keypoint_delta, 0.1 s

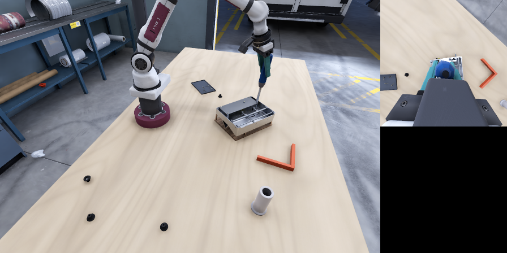R 317 361 755, 36 93 10, 29 -1 -96, 29. Camera 591, 0 66 75, 100 0 0

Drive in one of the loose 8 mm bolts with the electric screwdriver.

R500501500507500472490500528
